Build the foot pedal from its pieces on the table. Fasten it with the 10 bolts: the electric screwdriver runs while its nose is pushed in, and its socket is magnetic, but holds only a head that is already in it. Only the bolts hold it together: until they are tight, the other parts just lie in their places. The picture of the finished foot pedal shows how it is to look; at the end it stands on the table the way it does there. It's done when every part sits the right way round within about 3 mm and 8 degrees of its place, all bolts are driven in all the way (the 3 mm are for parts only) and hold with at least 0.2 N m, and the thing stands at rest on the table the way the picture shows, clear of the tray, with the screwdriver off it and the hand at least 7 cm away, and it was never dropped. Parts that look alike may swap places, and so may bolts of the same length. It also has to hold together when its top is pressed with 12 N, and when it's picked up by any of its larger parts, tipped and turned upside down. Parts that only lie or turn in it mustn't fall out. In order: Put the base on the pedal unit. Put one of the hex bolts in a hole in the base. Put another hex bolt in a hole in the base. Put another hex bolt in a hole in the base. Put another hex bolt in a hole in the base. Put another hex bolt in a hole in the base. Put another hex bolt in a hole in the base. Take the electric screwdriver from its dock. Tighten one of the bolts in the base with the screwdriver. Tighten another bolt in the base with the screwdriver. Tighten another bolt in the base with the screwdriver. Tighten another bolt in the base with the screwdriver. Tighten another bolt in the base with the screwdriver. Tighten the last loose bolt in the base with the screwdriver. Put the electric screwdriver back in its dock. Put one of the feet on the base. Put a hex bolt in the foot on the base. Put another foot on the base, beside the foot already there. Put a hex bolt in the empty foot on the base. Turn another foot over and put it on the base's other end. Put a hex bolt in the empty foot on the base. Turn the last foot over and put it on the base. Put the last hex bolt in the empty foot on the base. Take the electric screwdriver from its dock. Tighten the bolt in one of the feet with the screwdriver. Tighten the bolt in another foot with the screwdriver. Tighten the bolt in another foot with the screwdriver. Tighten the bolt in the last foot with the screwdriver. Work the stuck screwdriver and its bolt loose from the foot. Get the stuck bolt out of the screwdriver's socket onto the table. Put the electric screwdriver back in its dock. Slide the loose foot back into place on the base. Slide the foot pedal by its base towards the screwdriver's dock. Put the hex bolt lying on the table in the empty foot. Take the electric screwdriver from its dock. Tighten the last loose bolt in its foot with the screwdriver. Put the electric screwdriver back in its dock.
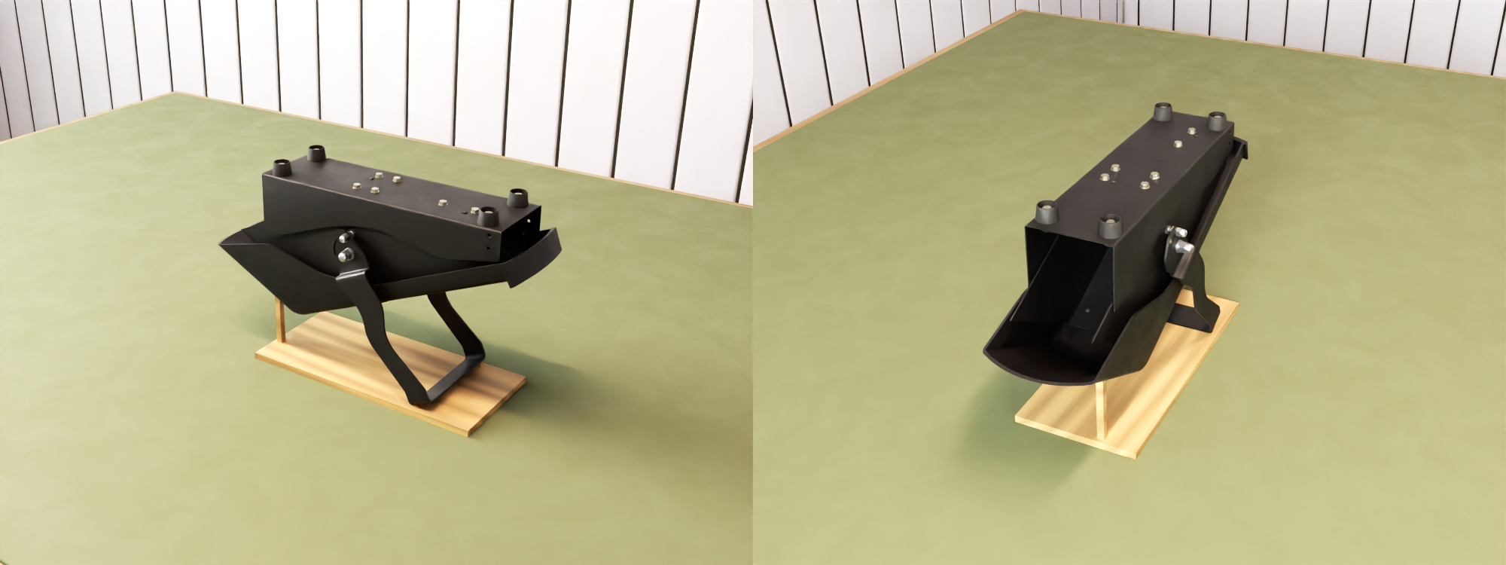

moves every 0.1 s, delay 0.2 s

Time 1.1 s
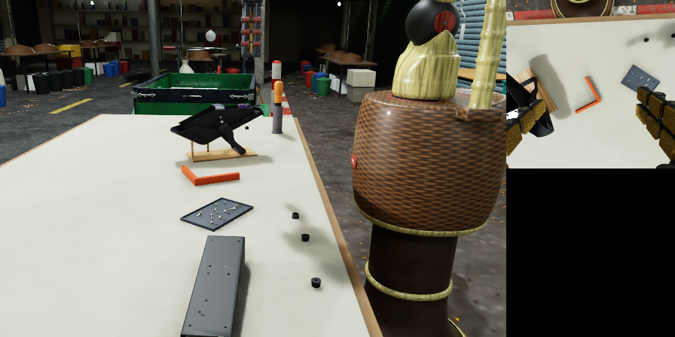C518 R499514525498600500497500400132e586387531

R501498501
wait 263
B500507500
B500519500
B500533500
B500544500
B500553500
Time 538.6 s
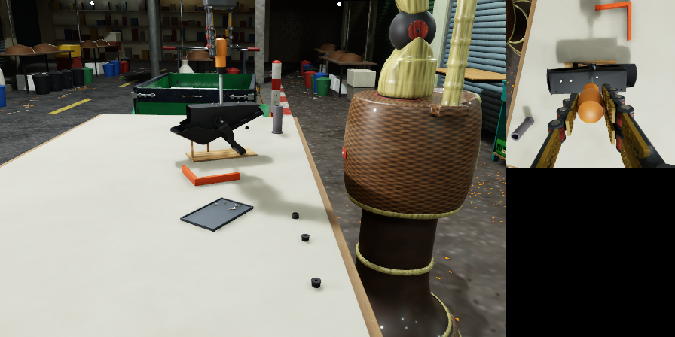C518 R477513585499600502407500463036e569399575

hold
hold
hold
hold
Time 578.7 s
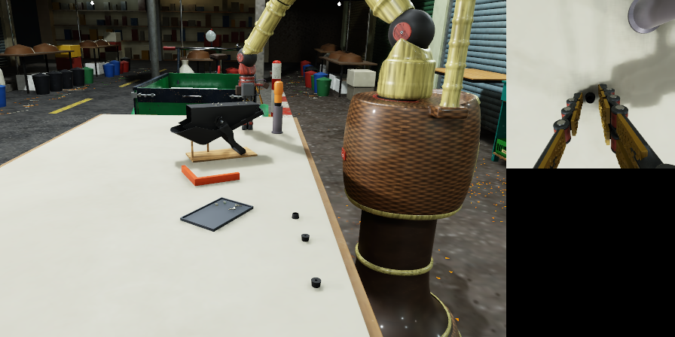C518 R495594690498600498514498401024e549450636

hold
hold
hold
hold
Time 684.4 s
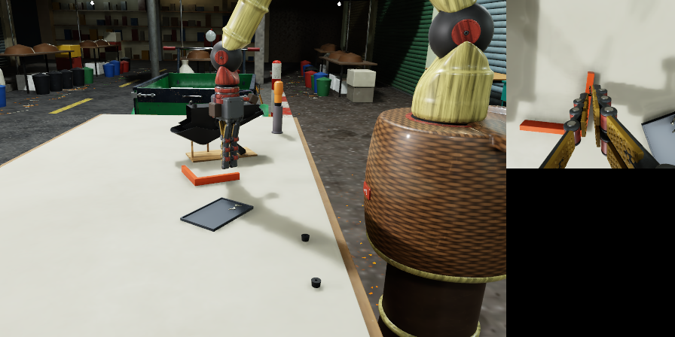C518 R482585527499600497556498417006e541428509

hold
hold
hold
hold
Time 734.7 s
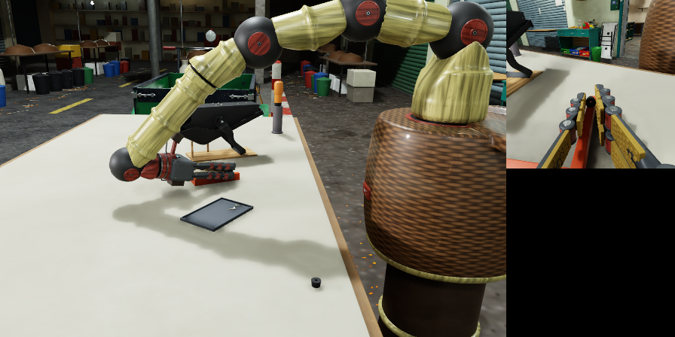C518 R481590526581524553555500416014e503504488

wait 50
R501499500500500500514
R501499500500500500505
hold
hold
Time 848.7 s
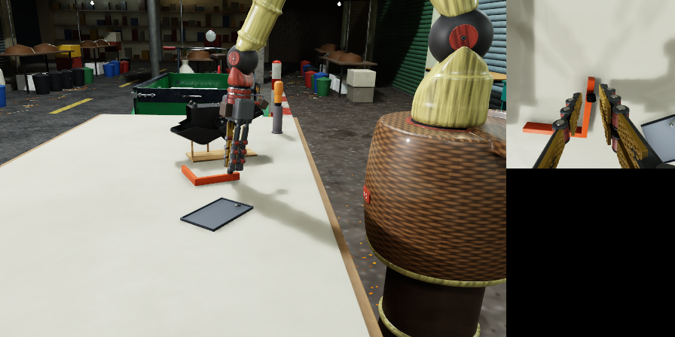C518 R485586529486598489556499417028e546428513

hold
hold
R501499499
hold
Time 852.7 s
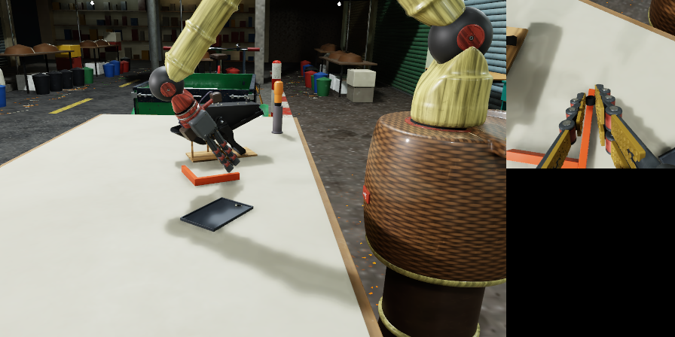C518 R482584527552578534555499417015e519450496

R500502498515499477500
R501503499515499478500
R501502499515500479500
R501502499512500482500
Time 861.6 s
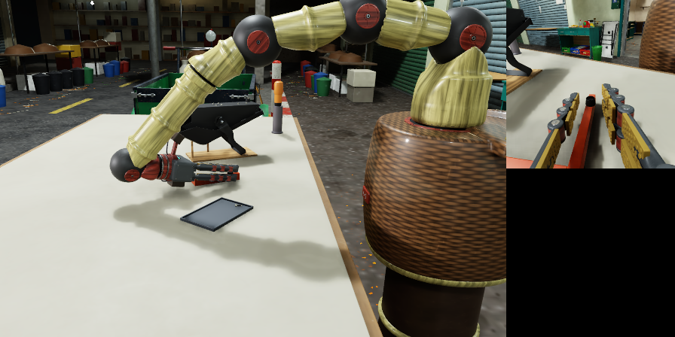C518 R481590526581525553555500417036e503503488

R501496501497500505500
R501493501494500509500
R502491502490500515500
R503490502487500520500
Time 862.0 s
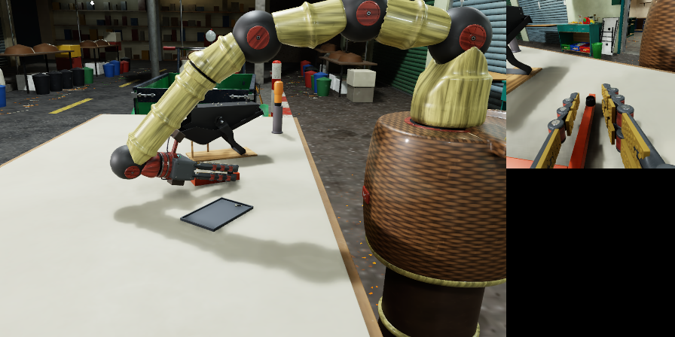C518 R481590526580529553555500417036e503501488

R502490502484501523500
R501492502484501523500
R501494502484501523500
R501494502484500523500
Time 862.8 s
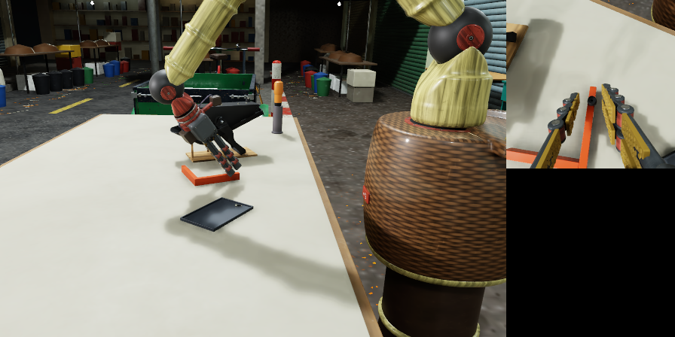C518 R482587527545584530556500417036e518452496

R503498503484500522500
R504498502485500522500
R503498502487500519500
R503498502490500515500
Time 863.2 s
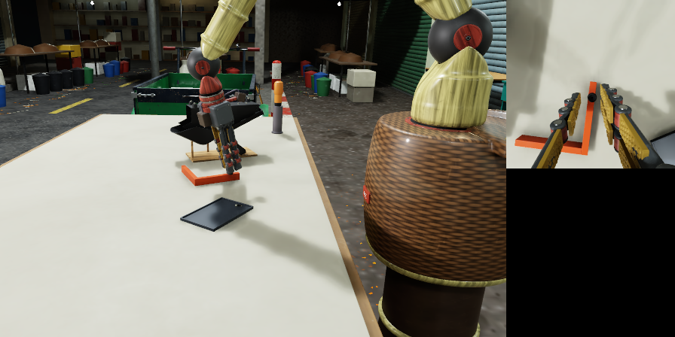C518 R483586528516598510556499417028e532435504

R502499501494500508500
hold
hold
hold
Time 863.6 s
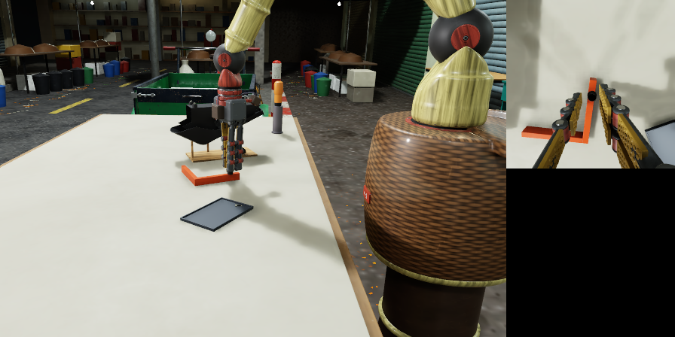C518 R483586529499600498556499417028e541429510

R501499500
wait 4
R501498500500500501503
R501500499500500501503
R502501498500500500503
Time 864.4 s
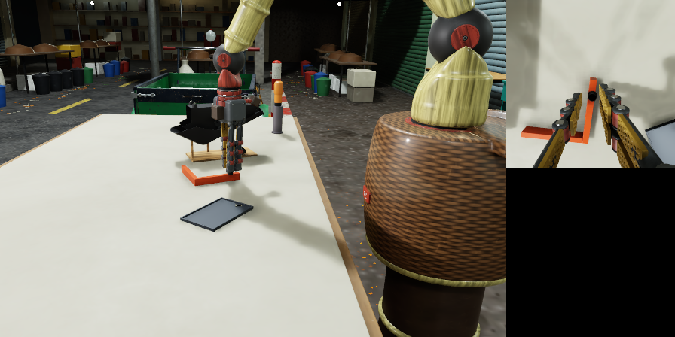C518 R483587529499600498556499417028e541429510

R502503498500500500503
R501504499500500500494
R501504499
R501503500
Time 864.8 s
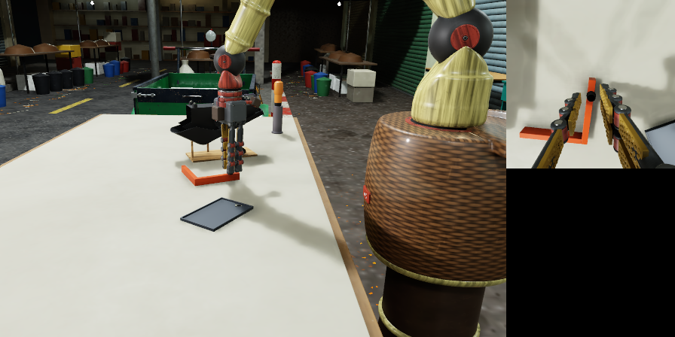C518 R483587528498600498556499417031e540429510

R501500500500500500505
hold
hold
R501498500500500500482
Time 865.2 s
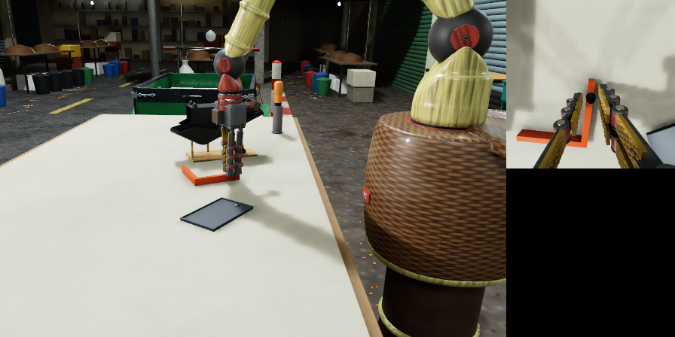C518 R484589528499600498556499417025e539431511

hold
hold
hold
hold
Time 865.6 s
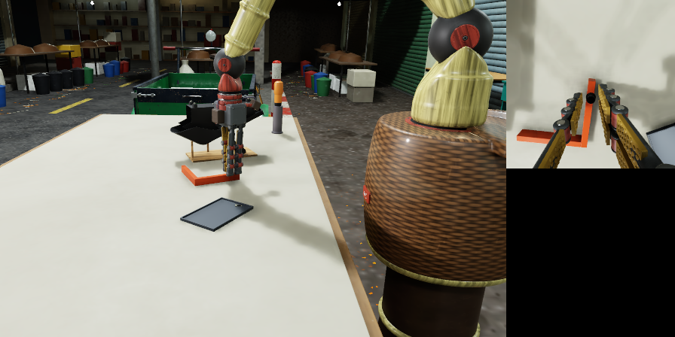C518 R484589528499600498556499417026e539431510

hold
hold
hold
hold
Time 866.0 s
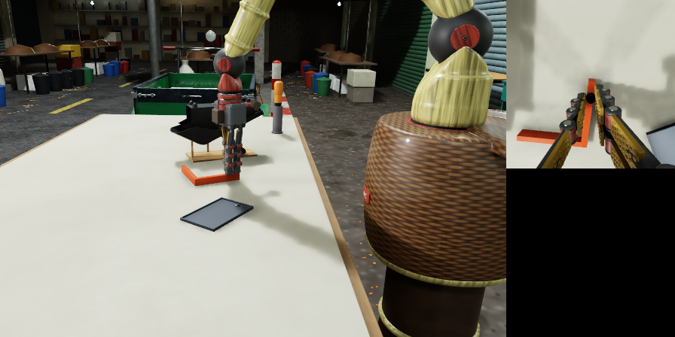C518 R484589528499600498556499417014e539431511

hold
hold
R501496500
R501494500
R501491499
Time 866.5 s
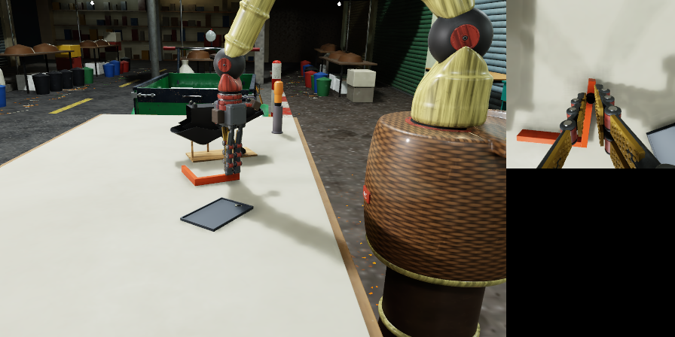C518 R484589528499600498556499417013e539431511

R501492499
hold
hold
R501499500
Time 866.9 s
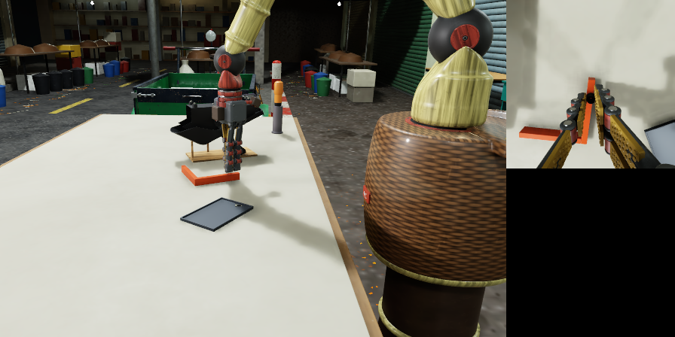C518 R484587528499600498556499417013e541429510

hold
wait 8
R501498500
R501493501500503500500
R501487503500508500500
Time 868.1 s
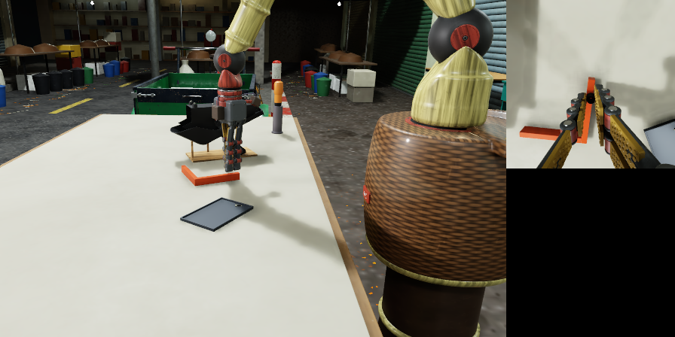C518 R484587528499600498556499417013e541429510

R501479506500516500500
R502475509500524500500
R503472513500532500500
R504471516500537500500
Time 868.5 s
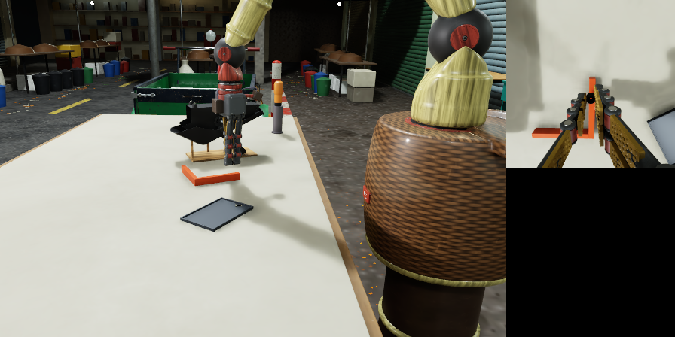C518 R484581530498600498543499410013e543426510

R505472517500540500500
R506473517500541500500
R506473516500541500500
R505472516500541500500
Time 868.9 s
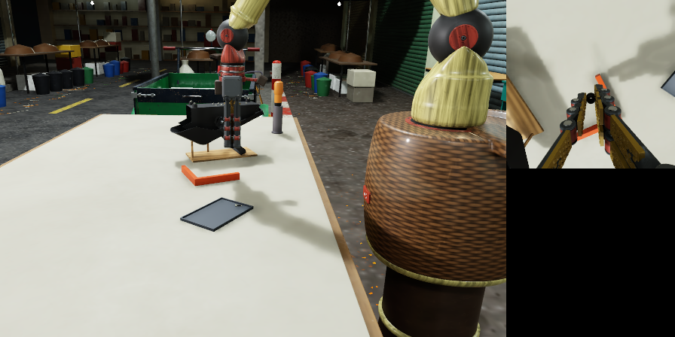C518 R487571536497600499493499400013e549420511

R505472515500540499500
R505472516500541499500
R505471516500541500500
R505471516500541500500
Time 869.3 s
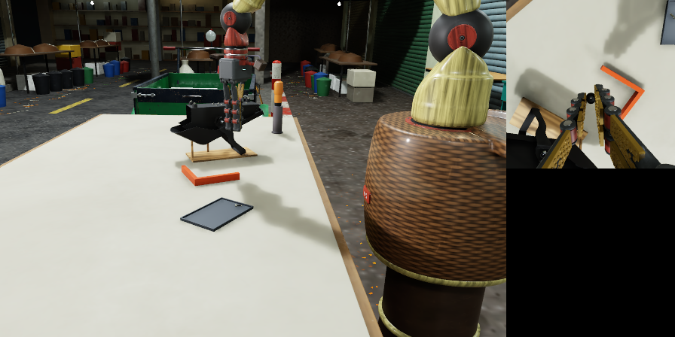C518 R490560542497600501441499420013e556415512

R505472516500541500500
R504475517500541499500
R504479520500541499500
R506484522500541500500
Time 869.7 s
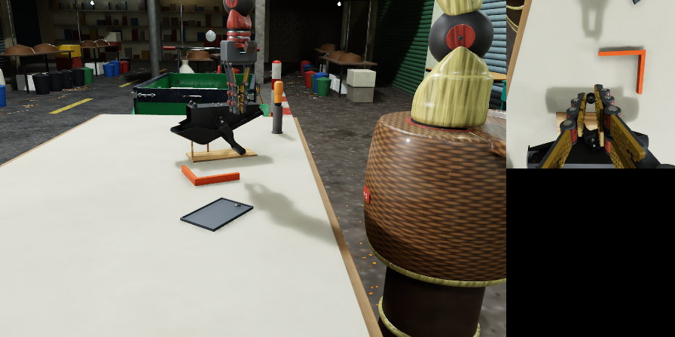C518 R492549547498600502406499465013e561411513

R508490525501541500500
R508493527501541500500
R508496529501541500500
R507498530500541500500
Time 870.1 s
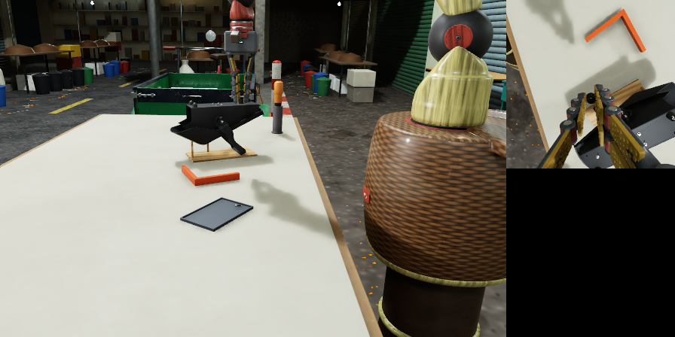C518 R494544555500600503402499521013e564409516

R508499530500541500500
R508498529501541500500
R509498528501540500500
R509498529501540500500
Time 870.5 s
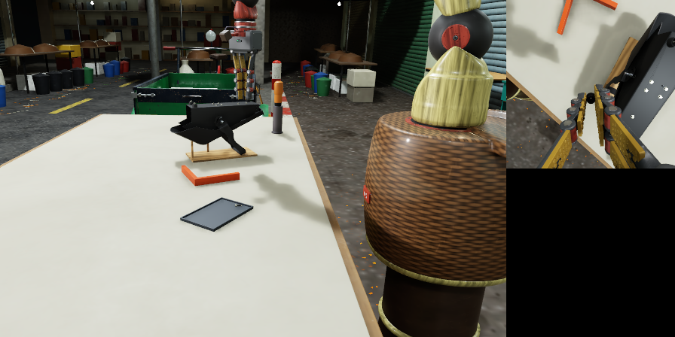C518 R496544567502600502429500571013e564411521

R509499530501541500500
R508499530501541499500
R508500529500540500500
R508501526500537500500
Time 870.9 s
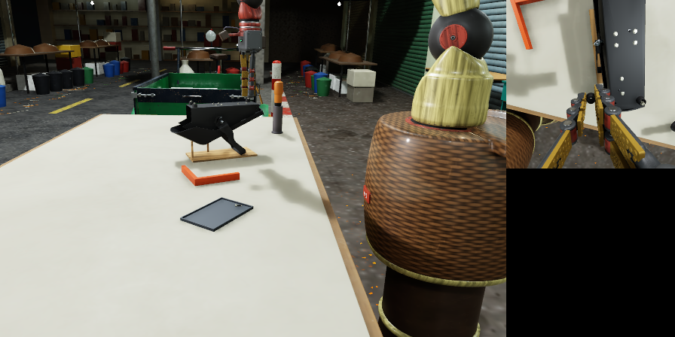C518 R498544579503600502478499598013e565412527

R507503521501531500500
R506506515501523500500
R503508508501514500500
R501508503501507500500
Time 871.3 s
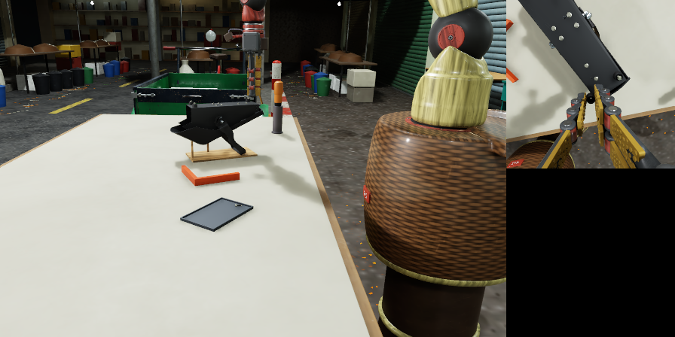C518 R499546589504600500525499597013e565415533

R501504500501503500500
hold
hold
R501498499
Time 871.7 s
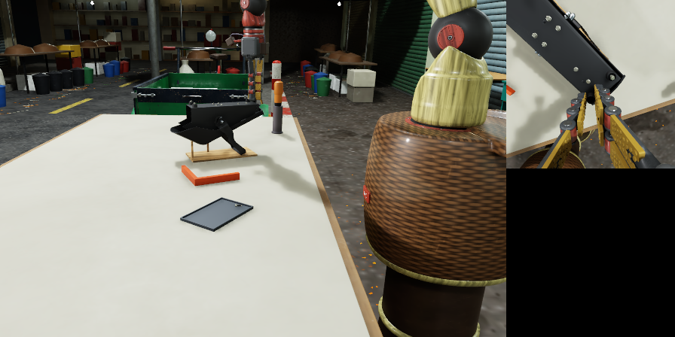C518 R499549591504600500535498594013e563417535

hold
hold
hold
hold
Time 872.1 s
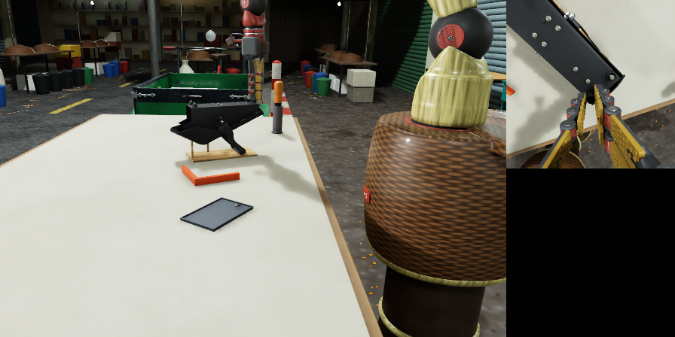C518 R500549591504600500535498594013e564417535

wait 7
R501499499
R501501498
R501503498
R501504498
R501504499
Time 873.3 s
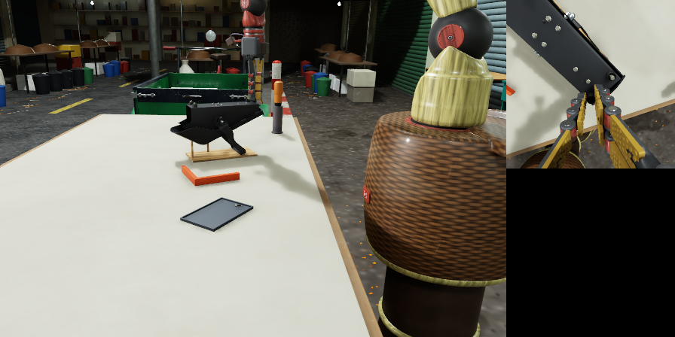C518 R499549591504600500535498594013e563417535

R501503499
R501501499
R501498499
hold
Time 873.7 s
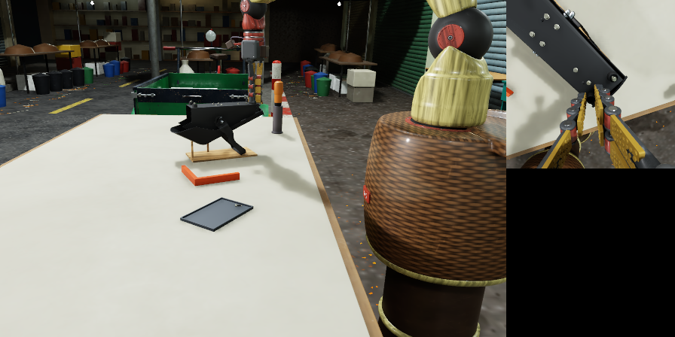C518 R499551591504600500535498594013e563418536

hold
hold
hold
hold
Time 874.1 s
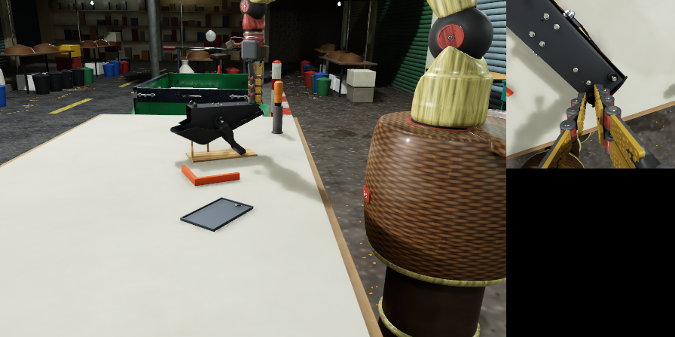C518 R499551591504600500535498594013e563418536

hold
hold
hold
hold
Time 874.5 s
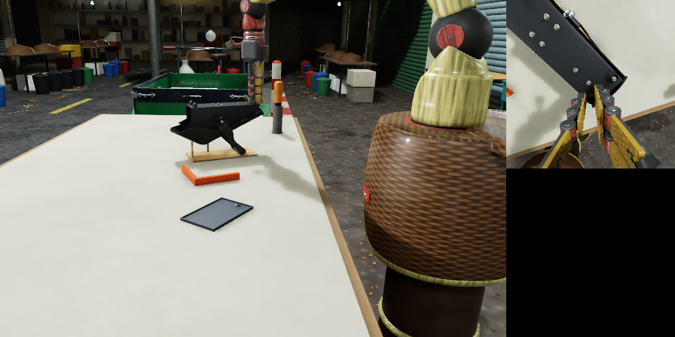C518 R499551591504600500535498594013e563418536

hold
hold
hold
hold
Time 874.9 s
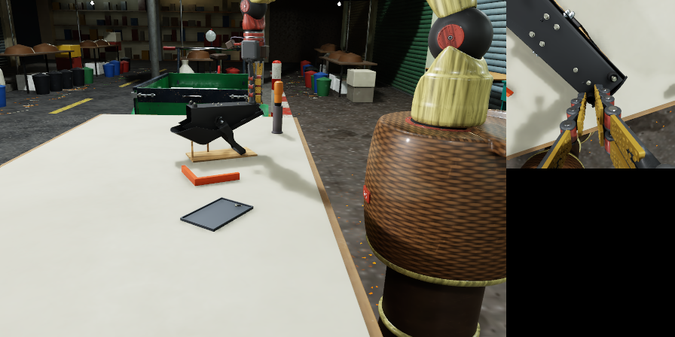C518 R499551591504600500535498594013e563418536

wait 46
R501498499500500500514
R501498499500500500508
hold
hold
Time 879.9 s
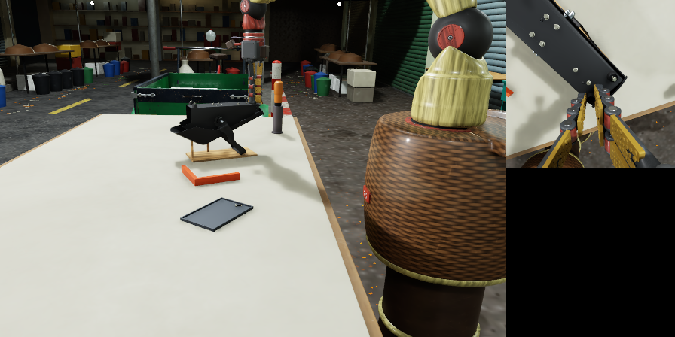C518 R499551591504600500535498594013e563418536

hold
hold
R501497499
R501494499
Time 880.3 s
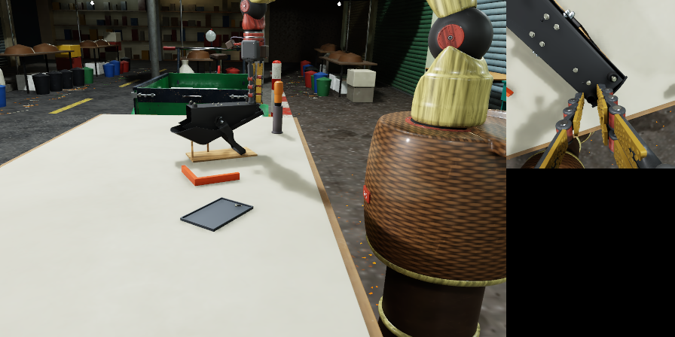C518 R499551591504600500535498594021e563418536

R501491499
R501488498500499500500
R501486495500496500500
R500485489500490500500
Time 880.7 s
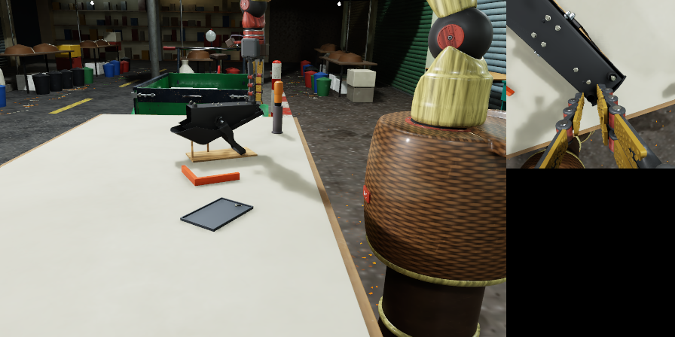C518 R499549591504600500535498594021e563417535

R500488482500482500491
R500494474500473500500
R501501467500466500500
R500505462500461500500
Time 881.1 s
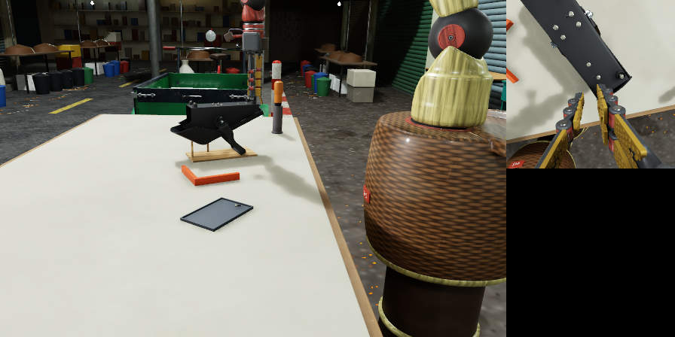C518 R499545586504600501518498598021e565415532

R498506460499459500500
R496505461499459500500
R495506461499459500500
R494506461500459500500
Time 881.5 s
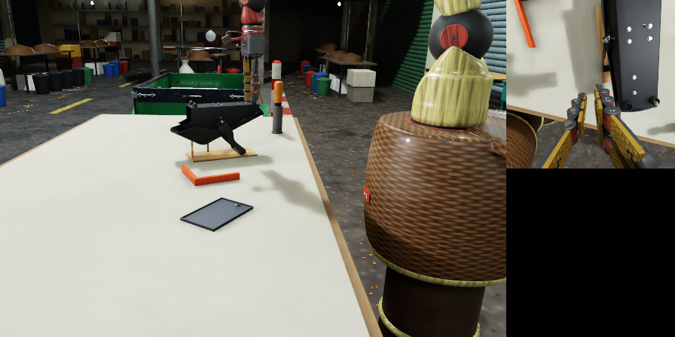C518 R500547571503600503465499594012e566412525

R494507459499459500500
R493509459499459500500
R493512458499458500500
R493513458499458500500
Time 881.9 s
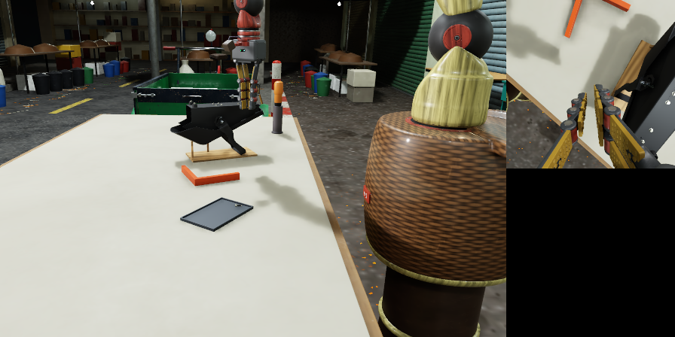C518 R498551556502600504420499560012e565411518

R493513457499459501500
R492513456499459501500
R492514455500459500500
R491515455500458500500
